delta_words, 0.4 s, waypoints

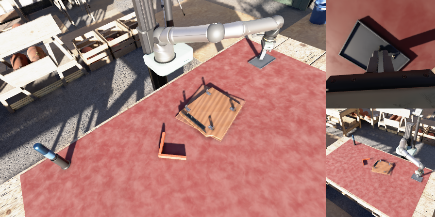R 532 786 993, -7 100 1, 23 0 97, 10. Base. Camera 808, -11 77 62, 99 15 0

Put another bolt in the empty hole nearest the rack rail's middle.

R down 8 tipaway 0 B500500500
